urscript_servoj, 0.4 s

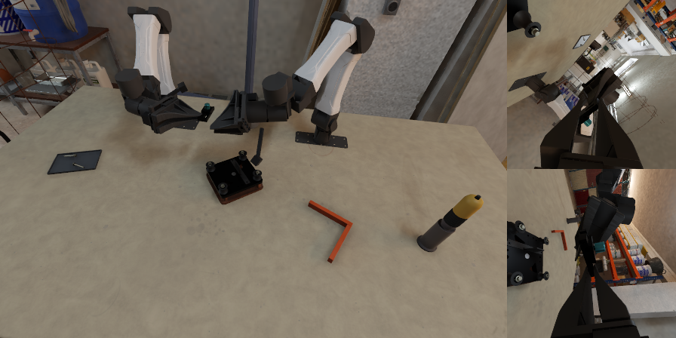R joints 9 -18 152 -39 26 82, 293 -87 217, 28 96 -3, -6 5 100, 8. L joints 37 -11 136 -19 39 -70, 318 -29 198, 1 -98 -18, 54 -14 83, 25. Camera 841 160 618, -68 -11 -73, -17 99 1
servoj([0.1632, -0.3185, 2.6470, -0.6857, 0.4483, 1.4377]) # right
rq_move(228) # right
servoj([0.6485, -0.1943, 2.3783, -0.3311, 0.6815, -1.2220]) # left
rq_move(168) # left

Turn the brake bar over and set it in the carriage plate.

servoj([0.2393, -0.3559, 2.7059, -0.7673, 0.4061, 1.5407]) # right
rq_move(255) # right
servoj([0.6083, -0.2981, 2.5420, -0.5140, 0.5648, -1.3776]) # left
rq_move(156) # left
